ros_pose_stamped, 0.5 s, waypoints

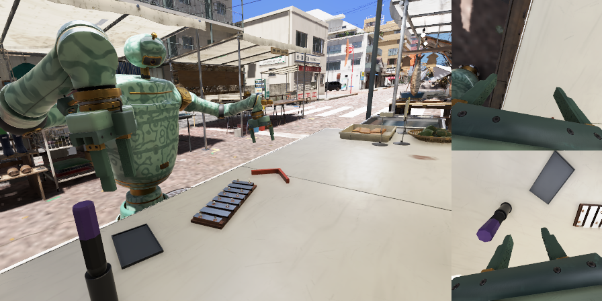R 526 -522 234, 5 5 -100, -29 96 3, 52. L 504 412 103, 21 0 -98, 96 -18 20, 105. Base. Camera 874 -787 374, -43 87 -25, 90 44 -5
right_pose: {position: {x: 0.5257, y: -0.5219, z: 0.2343}, orientation: {x: -0.146, y: 0.989, z: 0.019, w: 0.026}}
right_gripper: {position: 0.0521}
left_pose: {position: {x: 0.5038, y: 0.4115, z: 0.1032}, orientation: {x: 0.764, y: 0.637, z: 0.080, w: 0.067}}
left_gripper: {position: 0.1045}
base: {forward: 0.0000, left: 0.0000, turn_left: 0.000}

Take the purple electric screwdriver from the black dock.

right_pose: {position: {x: 0.5313, y: -0.6002, z: 0.2540}, orientation: {x: -0.122, y: 0.993, z: 0.001, w: 0.001}}
left_pose: {position: {x: 0.5038, y: 0.4116, z: 0.1032}, orientation: {x: 0.764, y: 0.637, z: 0.080, w: 0.066}}
